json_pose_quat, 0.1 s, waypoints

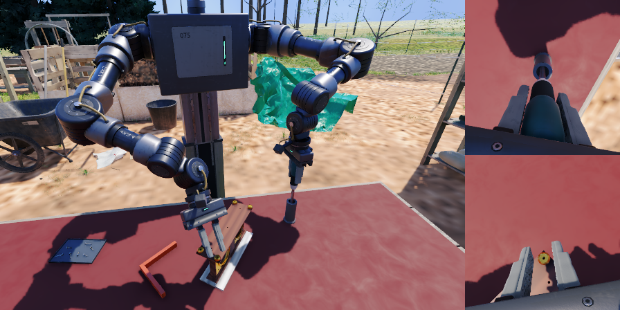R 641 -107 167, 62 14 -77, 22 -98 1, 25. L 465 227 205, 1 0 -100, -100 4 -1, 35. Base. Camera 1040 -177 665, -84 26 -48, 30 95 -2
{"right": {"position": [0.641, -0.107, 0.167], "rotation": [0.034, -0.935, -0.106, -0.336], "gripper": 0.025}, "left": {"position": [0.465, 0.227, 0.205], "rotation": [0.003, -0.692, 0.722, -0.001], "gripper": 0.035}, "base": [0.000, 0.000, 0.000]}

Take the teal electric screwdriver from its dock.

{"right": {"position": [0.627, -0.124, 0.185], "rotation": [0.024, -0.939, -0.135, -0.314]}, "left": {"position": [0.465, 0.227, 0.237], "rotation": [0.001, -0.692, 0.722, -0.002], "gripper": 0.025}}
